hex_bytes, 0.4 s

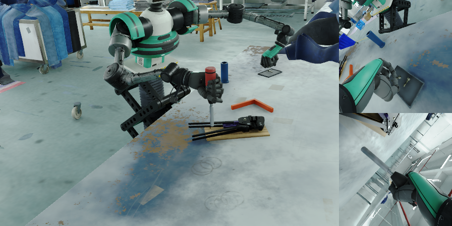R 128 497 1131, 37 10 -92, 90 19 38, 0, tips 37 65 102, 19 34 73, 5 33 73, -9 28 70, -21 27 69. L 495 687 1904, 7 100 2, 98 -8 16, 0, tips 18 -40 105, 20 -54 108, 7 -45 63, -10 -43 56, -22 -41 51. Base. Camera 720, -4 43 90, 100 9 0

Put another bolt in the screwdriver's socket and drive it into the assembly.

800800800800800800FFF8008008008008008008008008008008008008008008005CB82B782823936581FFF80F7C77D481383F7D48008008008027F27F5800800800800800800
